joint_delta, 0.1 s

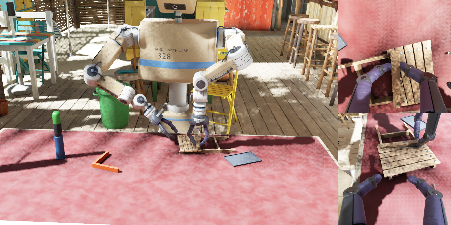R joints 53 31 -106 106 -12 -16 140, 270 8 45, 9 76 -65, 99 -12 0, 58, tips 0 -37 146, 0 37 147. L joints 88 10 -122 98 -58 -14 -93, 359 138 44, 11 0 -99, 0 -100 0, 15, tips 0 17 146, 0 -14 146. Torso joints 535. Base. Camera 1926 194 828, -92 -12 -37, -13 99 0

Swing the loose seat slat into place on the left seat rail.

R500500500500501499499499t500501500i500500500 L500506501508499492511485t500496498i500504499 B500500500
